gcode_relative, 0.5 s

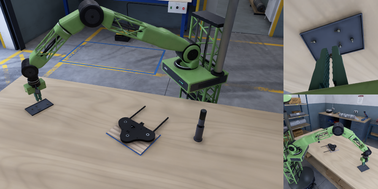R 1058 -133 54, 3 -8 -100, 93 36 0, 8. Base. Camera 951 1169 923, -34 -74 -59, -91 42 0

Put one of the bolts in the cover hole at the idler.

G91 G1 X0.0 Y0.0 Z0.0 A0.0 B0.0 C0.0 S0.0
M100 (base) -54.2 44.6 0.0
